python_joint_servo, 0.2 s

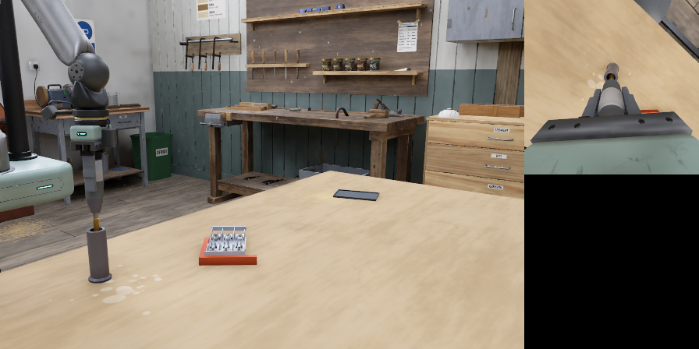R joints -6 19 8 125 -10 35 -19, 438 82 207, 3 -5 -100, -65 76 -6, 36. Torso joints 562. Base. Camera 1298 -411 430, -63 75 -22, 77 64 0
arm.servo_j([-0.112, 0.337, 0.139, 2.179, -0.176, 0.619, -0.325])
arm.gripper.move(0.036)
torso.move(0.562)
base.move(0.000, 0.000, 0.000)

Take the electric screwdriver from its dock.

arm.servo_j([-0.102, 0.282, 0.152, 2.158, -0.154, 0.693, -0.345])
arm.gripper.move(0.026)
